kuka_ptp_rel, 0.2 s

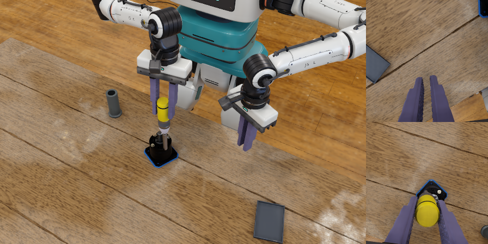R joints 90 -5 -71 65 76 -104 59, 507 71 221, 12 2 -99, 15 -99 0, 34. L joints 114 57 -117 107 101 -80 -159, 443 291 149, 0 0 -100, -42 -91 0, 12. Torso joints 320. Base. Camera 1085 457 945, -58 -33 -74, -49 87 0

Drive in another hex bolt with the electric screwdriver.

R: PTP_REL {A1 0.58, A2 0.00, A3 0.44, A4 -0.15, A5 0.28, A6 -0.55, A7 -0.12}
R: GRIP(23.9)
L: PTP_REL {A1 0.06, A2 0.06, A3 0.01, A4 0.15, A5 -0.03, A6 -0.02, A7 0.10}
